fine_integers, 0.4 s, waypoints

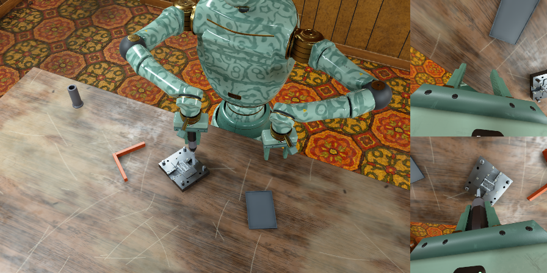R 518 -19 170, 0 0 -100, 33 -94 0, 29. L 427 260 122, 0 -1 -100, 51 -86 1, 56. Base. Camera 1304 407 1279, -57 -27 -77, -41 91 -2
51760,-1869,17032,30950,5322,-37,2899,42744,25958,12193,30242,8250,-20,5555,0,0,0

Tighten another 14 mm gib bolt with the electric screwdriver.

50013,-703,18088,30936,5336,-29,1893,42693,25958,12190,30241,8250,-13,5555,12,1,0
